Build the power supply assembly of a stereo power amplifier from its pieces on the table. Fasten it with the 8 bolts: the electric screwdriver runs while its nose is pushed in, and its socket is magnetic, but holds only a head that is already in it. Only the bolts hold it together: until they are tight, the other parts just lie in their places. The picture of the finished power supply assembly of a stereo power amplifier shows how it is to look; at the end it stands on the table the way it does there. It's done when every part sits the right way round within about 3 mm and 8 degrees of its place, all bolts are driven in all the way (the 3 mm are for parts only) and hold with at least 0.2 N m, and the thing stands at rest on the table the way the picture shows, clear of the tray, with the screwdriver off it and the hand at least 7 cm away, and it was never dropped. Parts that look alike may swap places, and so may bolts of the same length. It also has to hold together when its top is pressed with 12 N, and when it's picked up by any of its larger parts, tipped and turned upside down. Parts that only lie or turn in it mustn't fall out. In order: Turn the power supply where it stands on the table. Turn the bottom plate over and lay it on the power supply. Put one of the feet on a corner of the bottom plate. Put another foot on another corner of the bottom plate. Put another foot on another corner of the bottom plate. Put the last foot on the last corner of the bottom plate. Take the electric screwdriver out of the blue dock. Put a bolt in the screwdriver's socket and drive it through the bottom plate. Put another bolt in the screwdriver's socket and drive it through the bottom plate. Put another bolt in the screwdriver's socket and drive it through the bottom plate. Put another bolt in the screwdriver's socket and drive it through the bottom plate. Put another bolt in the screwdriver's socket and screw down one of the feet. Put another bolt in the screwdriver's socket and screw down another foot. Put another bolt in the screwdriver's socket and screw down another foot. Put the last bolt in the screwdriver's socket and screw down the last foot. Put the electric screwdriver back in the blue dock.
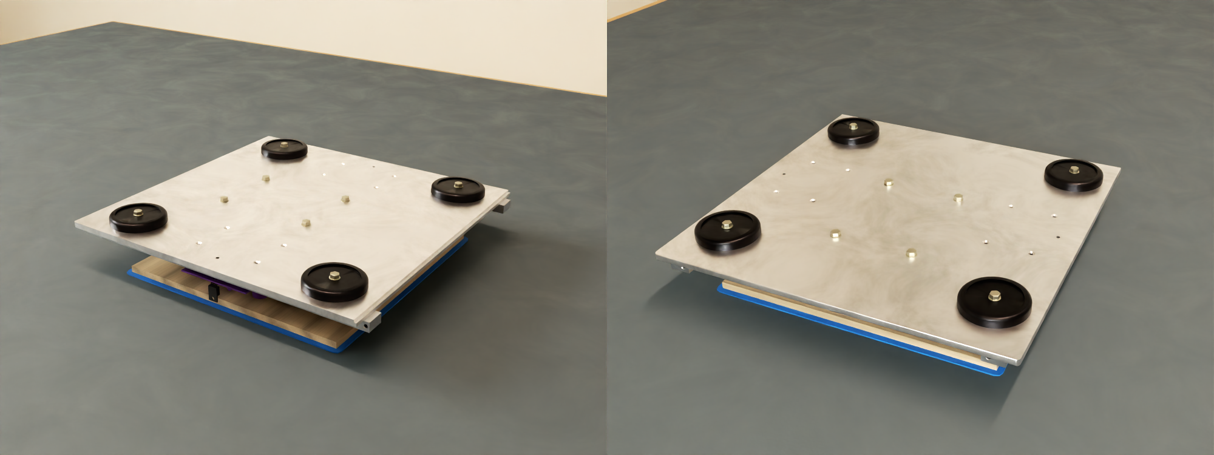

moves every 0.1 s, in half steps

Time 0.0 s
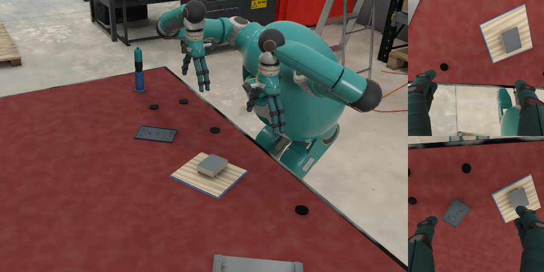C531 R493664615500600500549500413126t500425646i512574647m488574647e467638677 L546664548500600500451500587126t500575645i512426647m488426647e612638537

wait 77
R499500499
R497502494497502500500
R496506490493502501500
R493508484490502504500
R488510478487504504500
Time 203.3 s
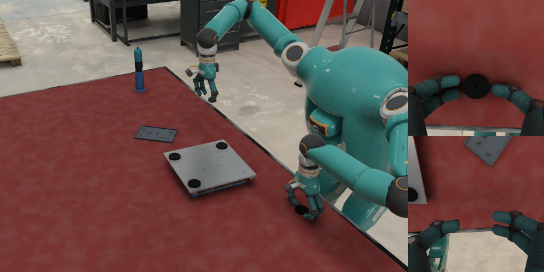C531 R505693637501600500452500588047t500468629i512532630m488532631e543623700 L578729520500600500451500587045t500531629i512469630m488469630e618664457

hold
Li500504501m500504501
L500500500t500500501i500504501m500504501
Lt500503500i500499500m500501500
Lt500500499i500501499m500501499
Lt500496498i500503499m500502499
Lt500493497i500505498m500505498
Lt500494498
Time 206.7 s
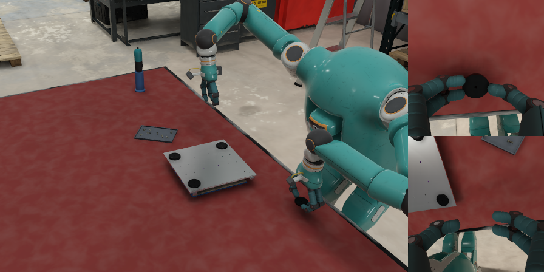C531 R511691621514597481478522595047t500468629i512532630m488532631e539627699 L576719521492599515453483586033t500526630i512477630m488476630e626665455

R536488406473544465500 L486448505544500524500
R536490409473542462500 L484452507550500527500t500493497
R536492412474542461500 L483454505553500527500t500492497i500506498m500506498
R536494412477540458500 L480456505551500529500t500492496
R537494411480538455500 L479456506551500529500
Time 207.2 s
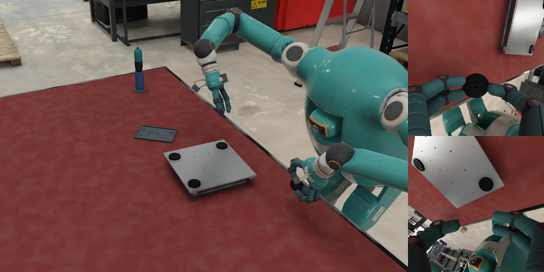C531 R520688598532582453523541588047t500468629i512532630m488532631e530636694 L572707523472580553462440570032t500526630i512477630m488477630e652654453

R537496411482536454500e468536475 L479458506551500529500e549490506
R536498409482532451500 L477460508551500529500
R536496409483530447500 L476460509551500529500
R536496406485528446500 L473462512551500529500
R540498408486524444500 L470464515551500529500
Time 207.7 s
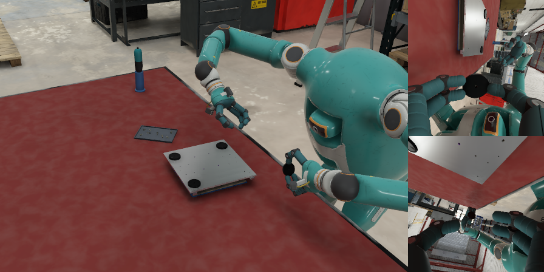C531 R531686569549550429569528567047t500468629i512532630m488532631e520650685 L564693527455531584485405527032t500526630i512477630m488477630e661663455

R541498409486522444500 L467466517551500529500
R539500409488518446500 L462470521551500529500
R534502416490514452500 L455478525547500527500
R529506429494510464500 L447492528542500524500
R526508443495506477500 L448502529533500518500
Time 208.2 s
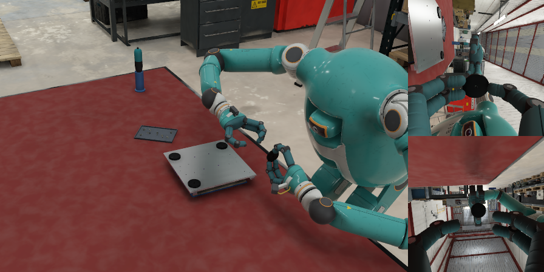C531 R541686547554521419583499555047t500468629i512532630m488532631e513669670 L551687533453481586509402484032t500526630i512477630m488477630e654700467

R521508458 L461510526521500511500
R515506469 L477512516510500505500t500491496
R511504479 L491508508
R506502489
R503502497
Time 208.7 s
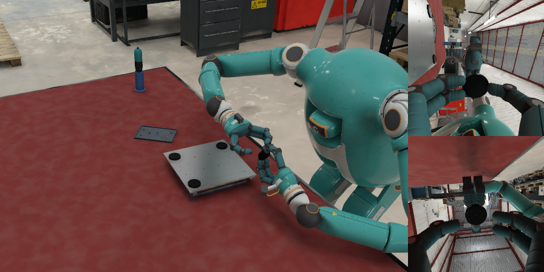C531 R544687540554519418584498555047t500468629i512532630m488532631e511672663 L547688536454473585513404477032t500525630i512477630m488477630e647709473

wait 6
Lt500491495
hold
hold
hold
hold
Lm500505499
hold
hold
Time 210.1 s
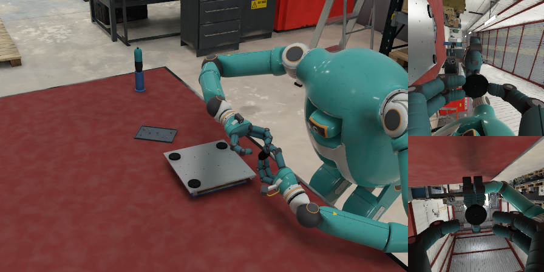C531 R544687540554519418584498555047t500468629i512532630m488532631e511672663 L547688536454474585512404477032t500525630i512477630m488476630e647709473

R501500499
R506502492497498497500 Lm500506498
R512506486494498497500
R513506482494500497500
R511504479496500496500
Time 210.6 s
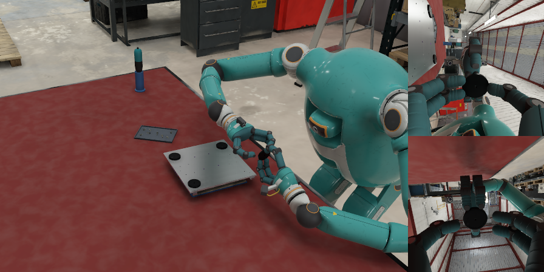C531 R547688537555515418583498555047t500468629i512532630m488532631e511676660 L547688536454474585512404477032t500525630i512477630m488476630e647709473

R509504483
R506504489
R503500494
hold
hold
Rt500503500i500496500m500496500 Li500505499
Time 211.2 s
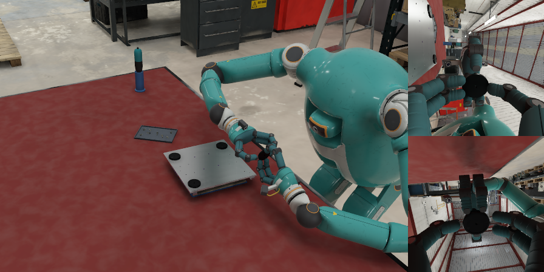C531 R548689535555515418583497556047t500468629i512532630m488532631e511678658 L547688536454474585512404477032t500525630i512477630m488476630e647709473

Ri500495500m500495500
Rt500505500m500495500
Rt500506500i500495500m500495500
Ri500495500m500495500
Rt500499500i500495500m500495500
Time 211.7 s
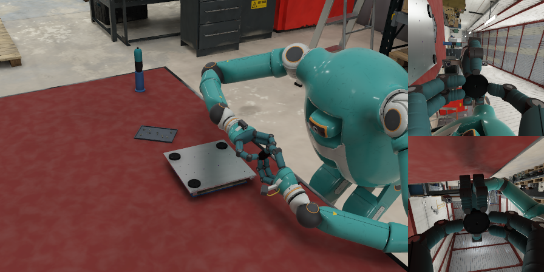C531 R548689535555515418583497555035t500474630i512525630m488525631e511677658 L547688536454474585512404477032t500525630i512477631m488476631e647709473

Ri500498500m500498500
Rt500501499m500498499
Rt500506498i500498499m500497499
Rt500508497i500496498m500496498
hold
Rt500508498i500494498m500493498 Li500506498
Rt500507498
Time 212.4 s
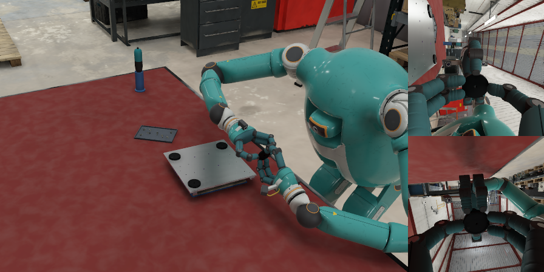C531 R548689535555515418583497556033t500474629i512524631m488524631e511677658 L547688536454474585512404477032t500525630i512477631m488476630e647709473

Ri500493497m500493497
Lm500506499
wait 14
Lt500495497i500504499m500504499
Rt500506498 Lt500499500i500501500m500501500
Lt500501500i500499500m500499500
